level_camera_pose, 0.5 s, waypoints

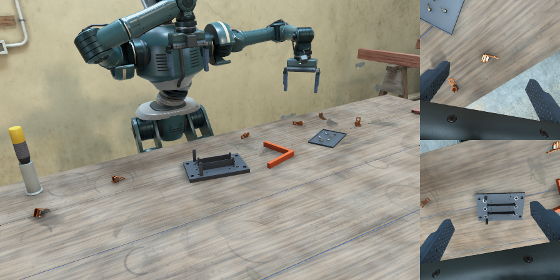R -80 215 1084, 0 100 0, 90 0 43, 110. L 348 364 1315, -1 100 -1, -91 -1 41, 110. Base. Camera 529, -2 40 92, 100 6 0
R480554521500600500590500543110 L587591579499600499409499541110 B500500500

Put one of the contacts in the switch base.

L587593578500600500406500534110
